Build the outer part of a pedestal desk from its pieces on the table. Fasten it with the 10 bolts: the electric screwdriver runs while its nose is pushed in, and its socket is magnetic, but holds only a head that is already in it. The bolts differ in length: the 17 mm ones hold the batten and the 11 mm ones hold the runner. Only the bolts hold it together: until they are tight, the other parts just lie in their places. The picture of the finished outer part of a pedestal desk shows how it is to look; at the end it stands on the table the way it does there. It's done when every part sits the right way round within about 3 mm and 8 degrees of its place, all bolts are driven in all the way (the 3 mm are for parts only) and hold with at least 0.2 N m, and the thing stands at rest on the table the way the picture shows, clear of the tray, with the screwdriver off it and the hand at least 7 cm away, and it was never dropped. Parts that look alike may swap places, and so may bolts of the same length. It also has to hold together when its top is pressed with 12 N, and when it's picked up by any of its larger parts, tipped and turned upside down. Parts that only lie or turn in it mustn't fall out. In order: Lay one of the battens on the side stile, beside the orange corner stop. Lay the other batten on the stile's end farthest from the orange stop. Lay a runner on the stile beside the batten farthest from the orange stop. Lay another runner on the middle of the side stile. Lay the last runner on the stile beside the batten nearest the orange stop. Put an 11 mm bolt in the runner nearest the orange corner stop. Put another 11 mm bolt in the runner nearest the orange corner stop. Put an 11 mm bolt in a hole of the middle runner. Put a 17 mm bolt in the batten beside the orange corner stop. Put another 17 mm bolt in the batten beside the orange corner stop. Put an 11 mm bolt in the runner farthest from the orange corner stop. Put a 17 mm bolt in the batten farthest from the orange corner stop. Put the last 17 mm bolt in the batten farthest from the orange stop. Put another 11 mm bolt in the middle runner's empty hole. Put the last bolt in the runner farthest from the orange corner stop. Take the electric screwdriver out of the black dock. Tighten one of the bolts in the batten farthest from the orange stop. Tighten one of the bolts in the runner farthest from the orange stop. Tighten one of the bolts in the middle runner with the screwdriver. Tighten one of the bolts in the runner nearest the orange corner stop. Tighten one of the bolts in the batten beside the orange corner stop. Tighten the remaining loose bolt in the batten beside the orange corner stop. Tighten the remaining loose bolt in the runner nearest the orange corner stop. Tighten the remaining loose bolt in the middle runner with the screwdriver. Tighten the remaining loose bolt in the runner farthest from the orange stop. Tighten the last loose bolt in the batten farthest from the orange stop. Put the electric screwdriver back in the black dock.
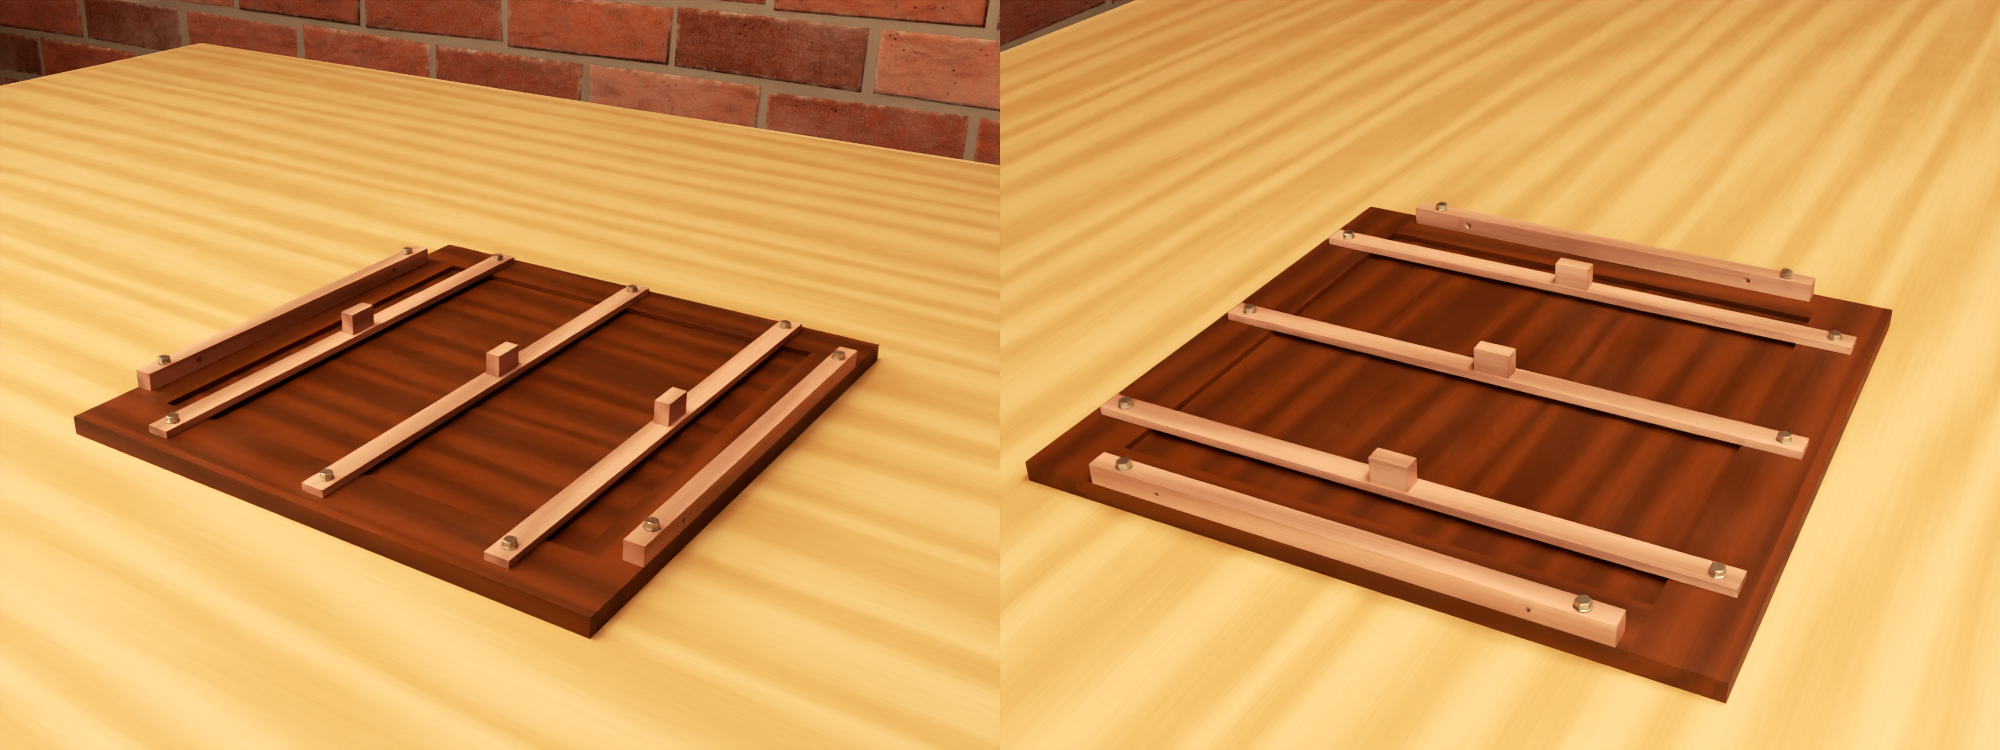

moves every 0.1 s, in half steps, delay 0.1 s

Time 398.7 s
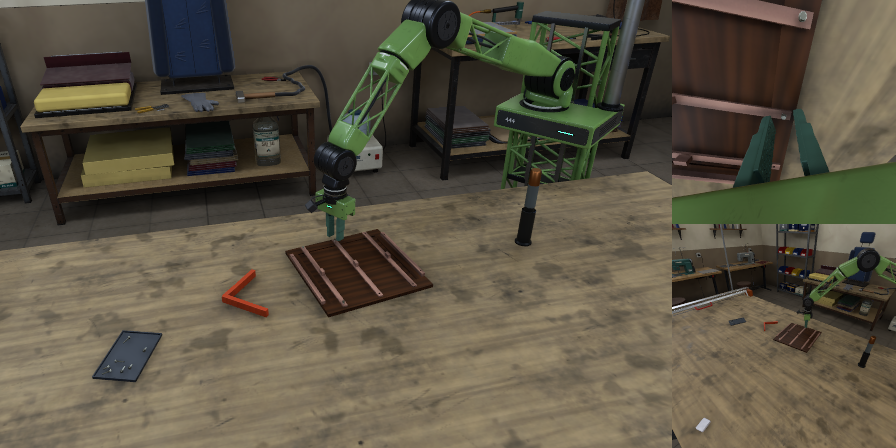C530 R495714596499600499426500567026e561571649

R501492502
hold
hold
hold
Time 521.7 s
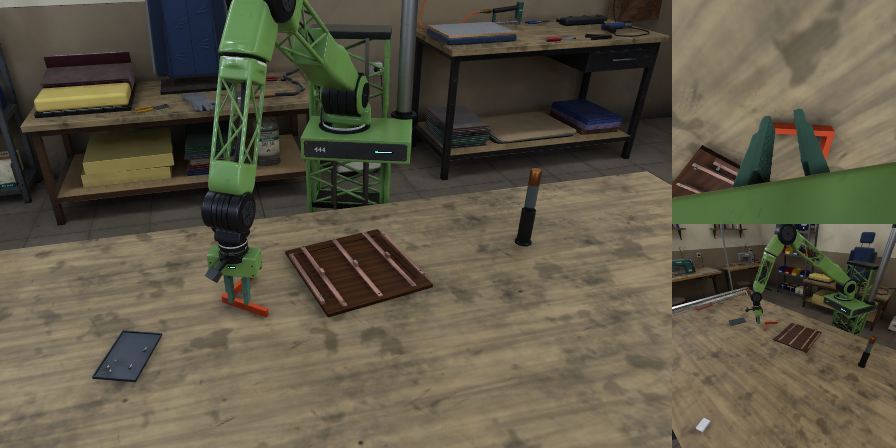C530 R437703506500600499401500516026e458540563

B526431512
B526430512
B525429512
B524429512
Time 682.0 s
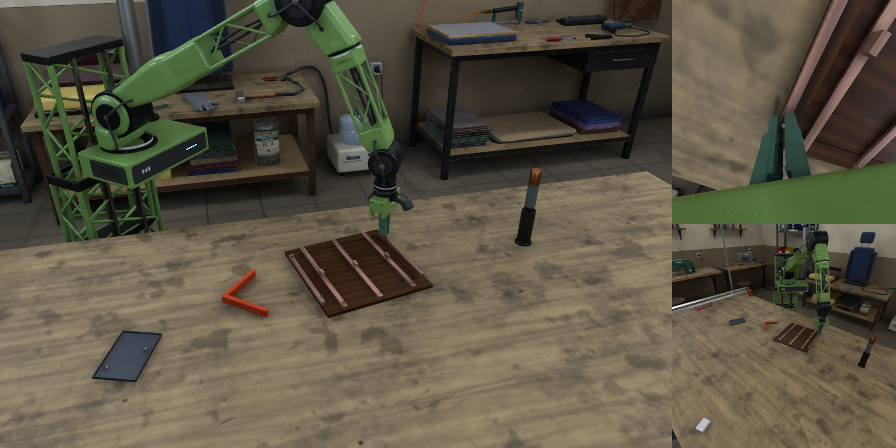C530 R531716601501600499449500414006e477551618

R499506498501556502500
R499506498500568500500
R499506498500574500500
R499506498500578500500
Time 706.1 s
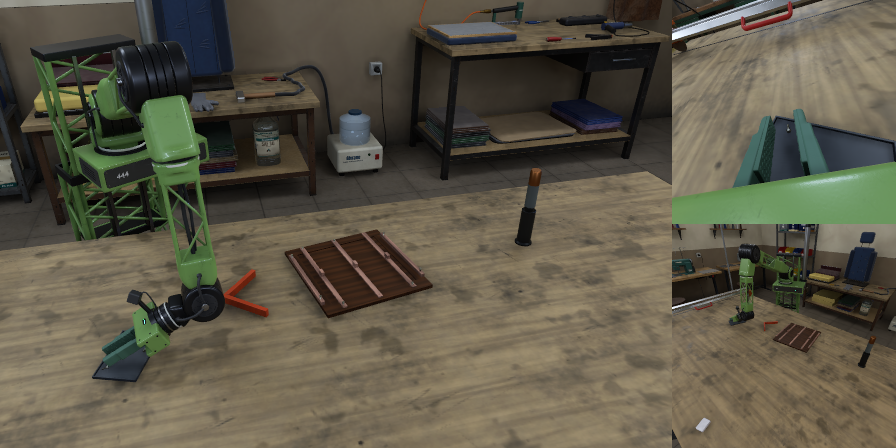C530 R370710469415540465462500593025e409572517

R490520495
R492522497502498499500
R495520497
R496514498
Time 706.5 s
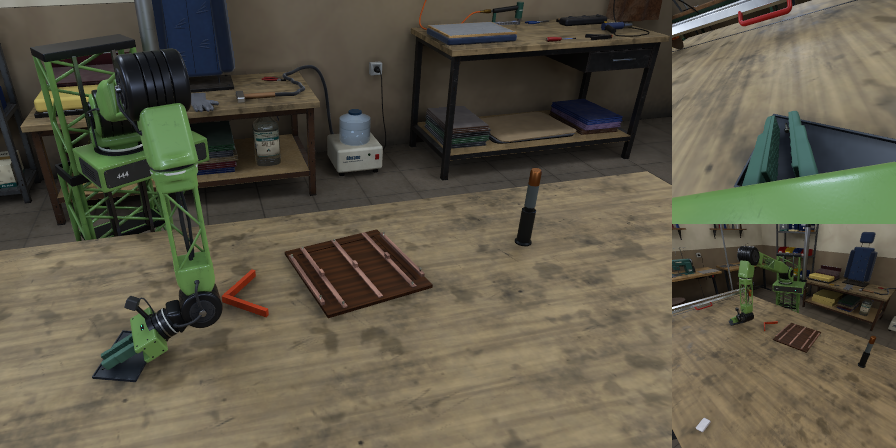C530 R368714468415540465462500592014e408575516

R499508498
R500504500500500500503
R500504500500500500503
R500504500500500500485
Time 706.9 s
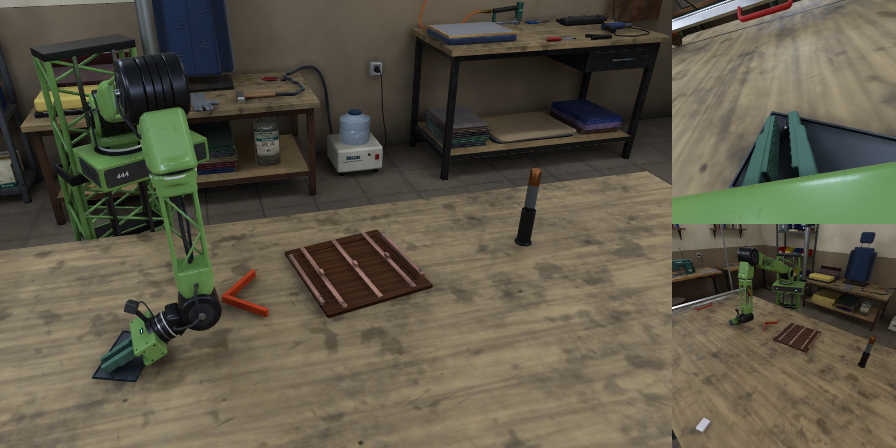C530 R368715468416541465461500592015e408577515

hold
hold
hold
hold
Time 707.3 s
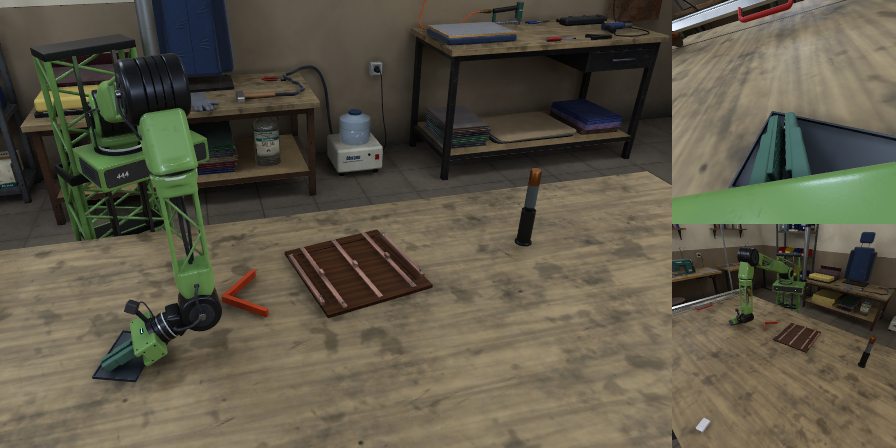C530 R368715468416540465461500592006e408577515

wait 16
R500500500
R498492501
R503478503
R510460505500500497500
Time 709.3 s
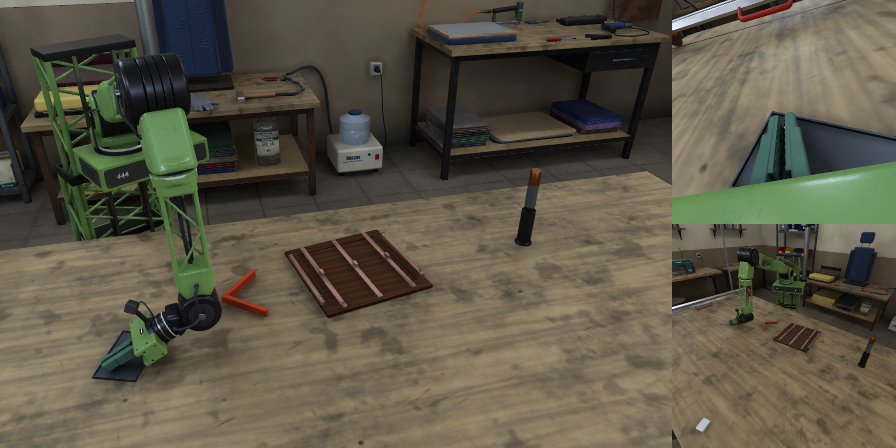C530 R368715468416540465461500592006e408577515

R525452510502500493500
R547454520504502489500
R568466528505502485500
R584476535507502481500
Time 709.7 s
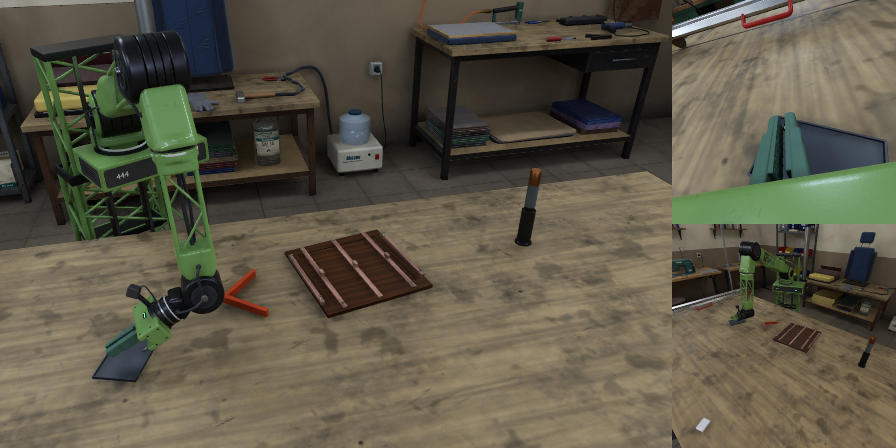C530 R373706471418545465462501592006e409566521

R595482539509502476500
R601486542510504475500
R601490542510504475500
R599492540510502475500
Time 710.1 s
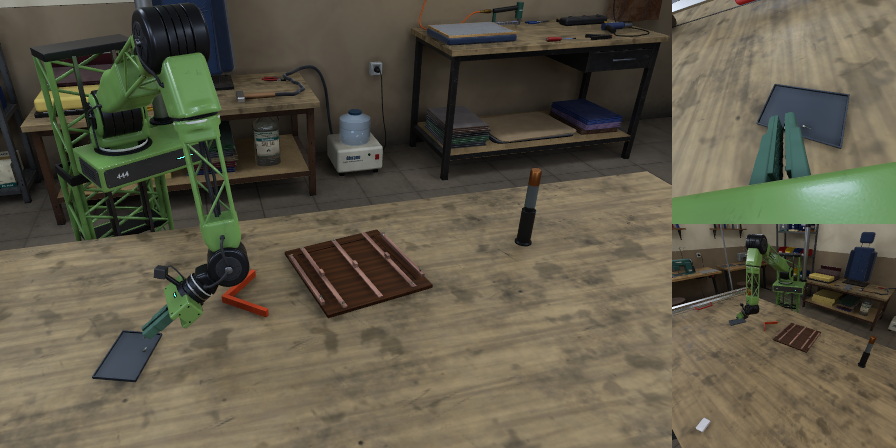C530 R393702479425559470463502593006e417556532

R599494540509502474500
R601494542509504474500
R602494543509504474500
R604494542510502475500
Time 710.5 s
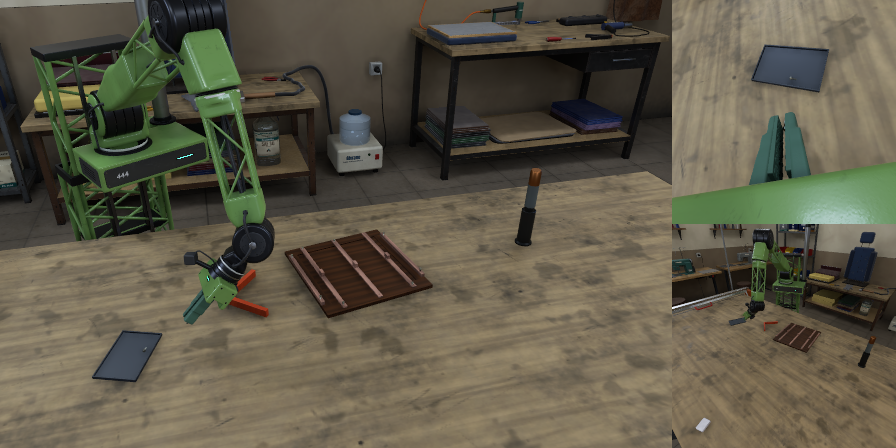C530 R414700487436573475466502594006e423549541

R601496542510502475500
R602498541510502475500
R604498542509502474500
R605500544509502474500
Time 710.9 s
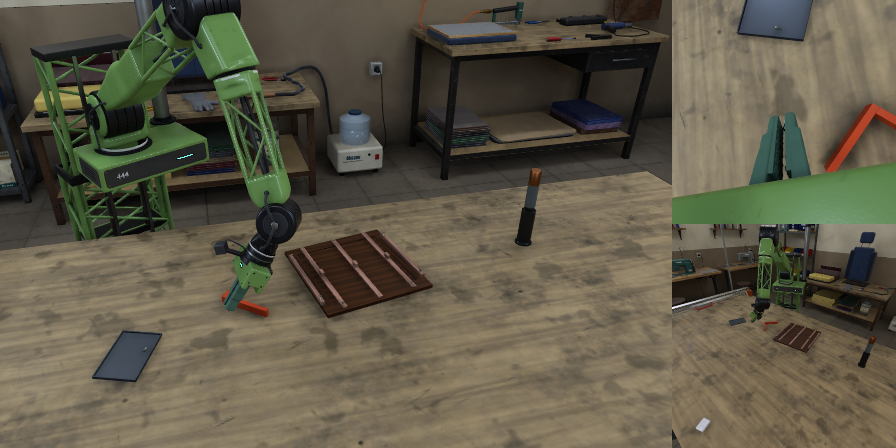C530 R436699496450585481468502595006e429544550

R605502544509502474500
R605504544510504475500
R605506544510504475500
R604508542509502474500
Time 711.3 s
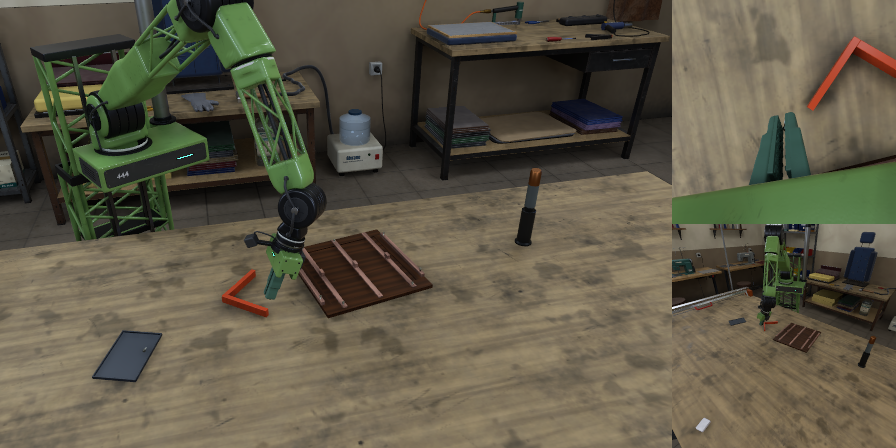C530 R459699506466593487470502595006e435542557

R602510543509502474500
R604508542509502474500
R605510541509502474500
R606510542509502474500
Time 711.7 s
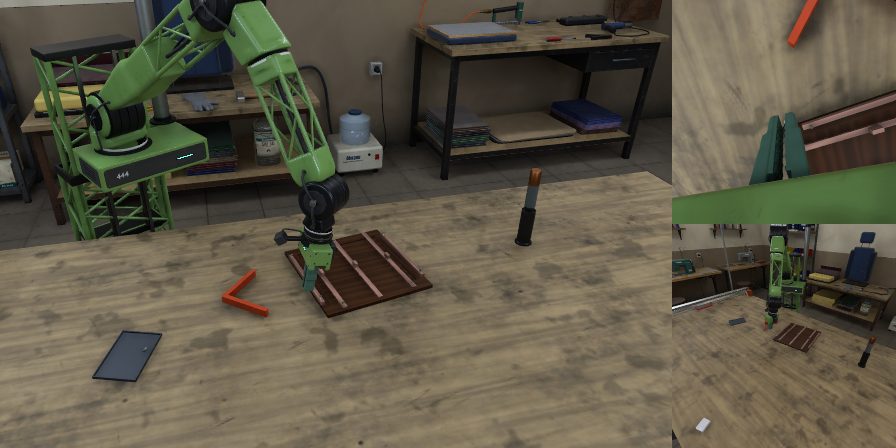C530 R481700514483598493472502596006e440543562

R606512542510502475500
R605514544510502475500
R601516542509502474500
R594520540509502474500
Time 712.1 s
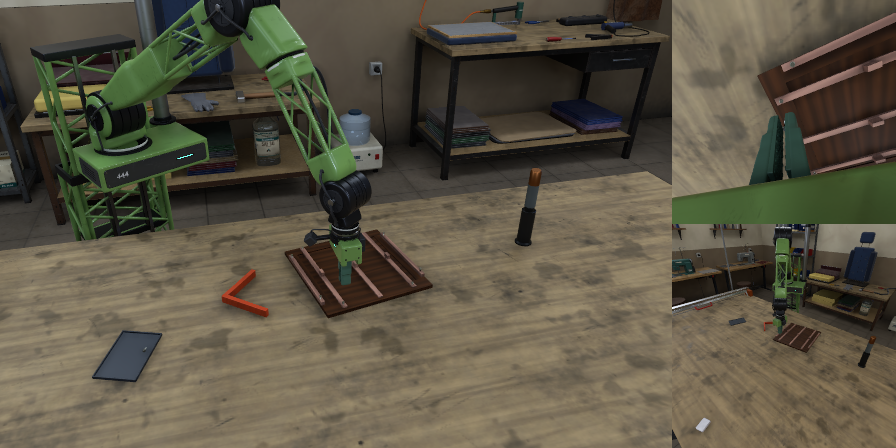C530 R504702524501600500474501596006e447547567

R582524532507502478500
R559528522505502485500
R537528515505502490500
R518524508
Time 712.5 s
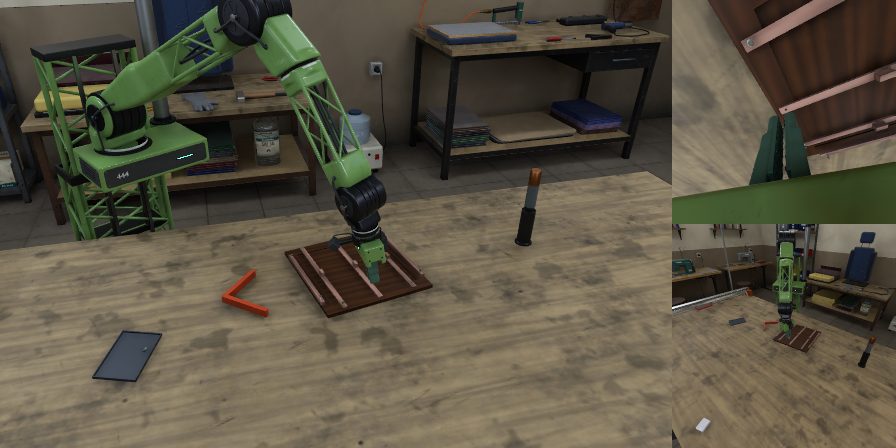C530 R521707531516599504475500597006e453553569

R504516502
hold
hold
hold
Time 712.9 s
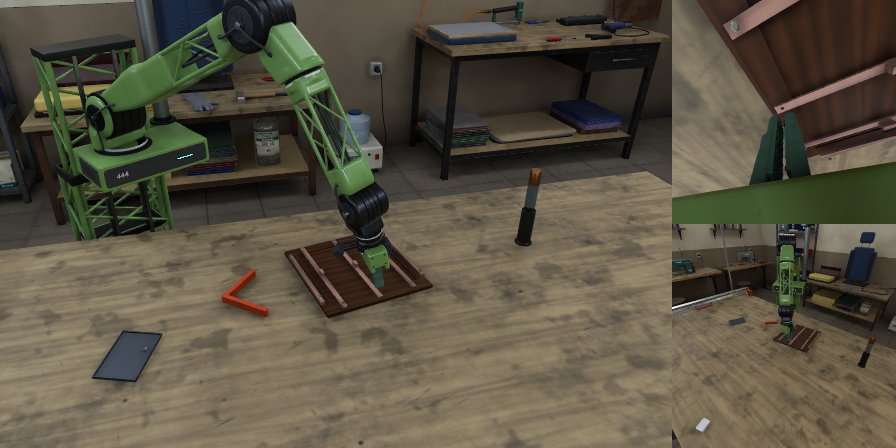C530 R523711531518598505476499597006e455556569

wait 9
R500502500
R500504500
R499506498
R497508500
